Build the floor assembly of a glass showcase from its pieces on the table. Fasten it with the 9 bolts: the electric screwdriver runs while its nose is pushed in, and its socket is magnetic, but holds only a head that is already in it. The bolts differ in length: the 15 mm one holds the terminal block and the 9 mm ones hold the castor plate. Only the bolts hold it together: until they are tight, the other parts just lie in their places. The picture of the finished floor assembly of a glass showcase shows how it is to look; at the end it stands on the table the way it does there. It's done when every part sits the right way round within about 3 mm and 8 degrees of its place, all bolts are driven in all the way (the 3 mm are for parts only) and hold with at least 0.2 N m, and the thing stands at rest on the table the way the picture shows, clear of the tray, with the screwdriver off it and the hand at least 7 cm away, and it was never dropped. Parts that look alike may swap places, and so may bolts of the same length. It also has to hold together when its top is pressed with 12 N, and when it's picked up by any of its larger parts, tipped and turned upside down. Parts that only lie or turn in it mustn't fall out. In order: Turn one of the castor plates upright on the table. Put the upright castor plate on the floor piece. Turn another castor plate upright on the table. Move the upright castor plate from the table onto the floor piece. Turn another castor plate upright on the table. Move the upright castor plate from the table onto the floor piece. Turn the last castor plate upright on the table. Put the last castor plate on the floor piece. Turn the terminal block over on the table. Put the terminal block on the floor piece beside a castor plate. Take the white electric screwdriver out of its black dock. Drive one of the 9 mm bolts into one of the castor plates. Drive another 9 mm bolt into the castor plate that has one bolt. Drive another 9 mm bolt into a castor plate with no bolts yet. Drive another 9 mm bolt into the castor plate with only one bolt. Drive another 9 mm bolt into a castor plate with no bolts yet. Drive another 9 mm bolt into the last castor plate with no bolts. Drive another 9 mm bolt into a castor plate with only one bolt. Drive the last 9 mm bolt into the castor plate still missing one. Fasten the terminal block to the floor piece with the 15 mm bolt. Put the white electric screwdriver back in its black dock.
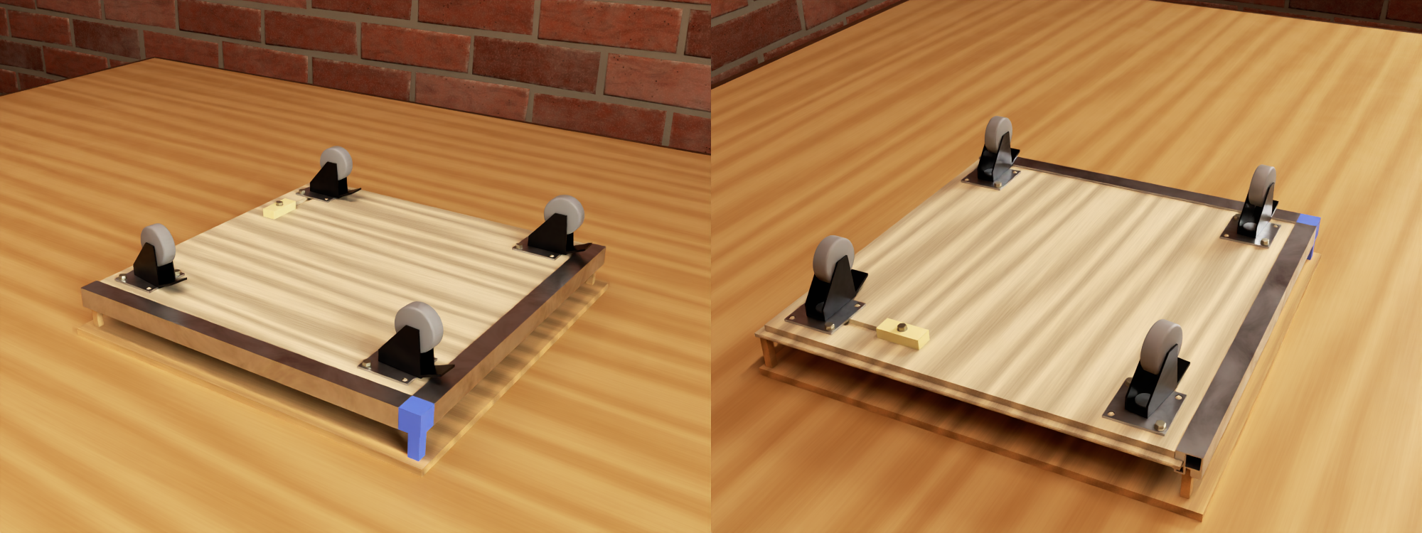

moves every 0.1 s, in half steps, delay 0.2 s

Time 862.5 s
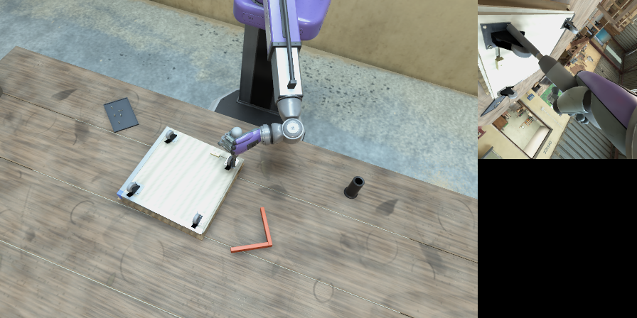C558 R498731417415506552449519416000t535565602i519532575m506529574r491526569l480527570e552711437

R498506500
hold
R500506498
Rr501503484
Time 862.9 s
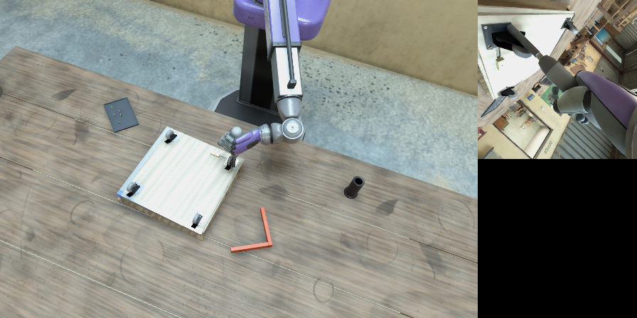C558 R498731417415506552449519416000t535565602i519532575m506529574r491526569l480527570e552711437

R500506500
hold
Rl503500480
R500506500
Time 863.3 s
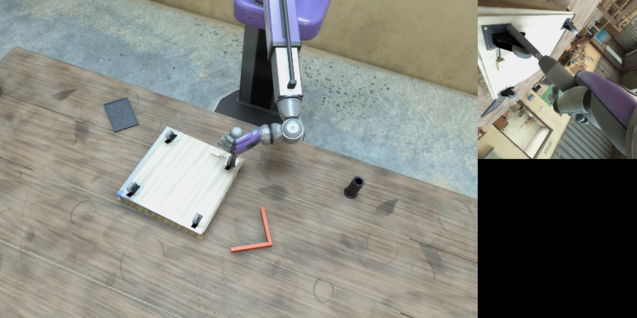C558 R498731417415506552449519416000t535565602i519532575m506529574r492526569l480527570e552711437

Rt498503498
hold
hold
R500504502
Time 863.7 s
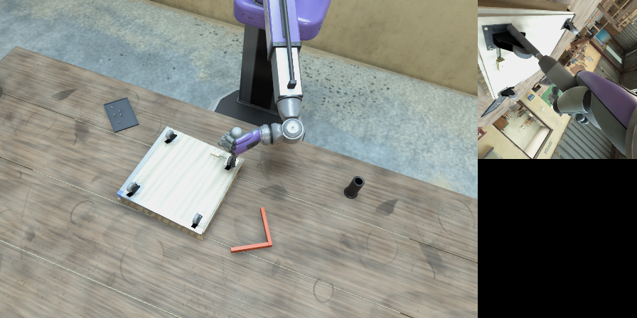C558 R498731417415506552449519416000t535565602i519532575m506529574r492526569l480527570e552711437

Rr500503484
Rt499502498
hold
hold
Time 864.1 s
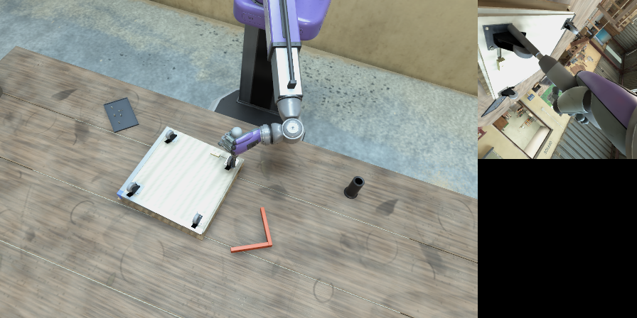C558 R498731417415506552449519416000t535566602i519532575m506529574r492526569l480527570e552711438

R500506500t499502499
hold
hold
R498506500
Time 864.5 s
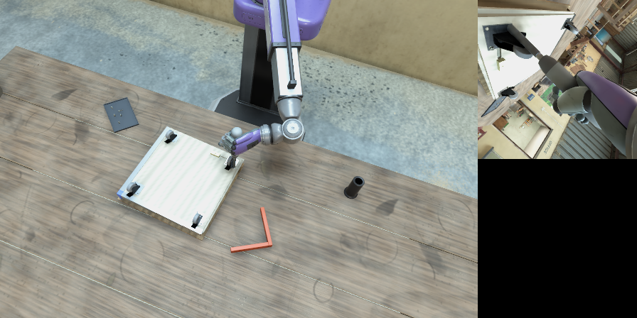C558 R498731417415506553449519416000t535566601i519532574m506529574r492526569l480527570e552712437

R498506498t499502500
hold
R498506500
Rt499502499
